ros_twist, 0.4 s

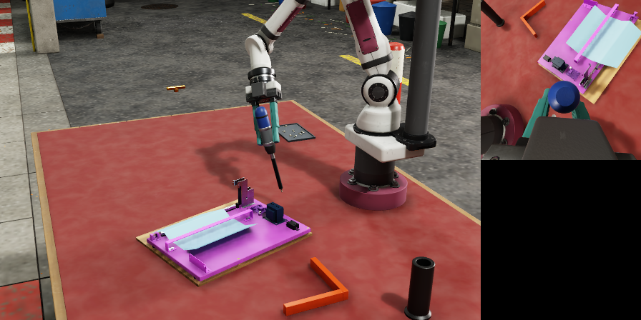R 266 -62 933, 13 55 -82, 76 -59 -28, 30. Camera 795 1218 1456, -31 -87 -38, -94 34 -2

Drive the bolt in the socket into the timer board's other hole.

twist: {linear: {x: 0.062, y: 0.073, z: 0.033}, angular: {x: -0.26, y: -0.39, z: 0.98}}
gripper: {position: 0.000}
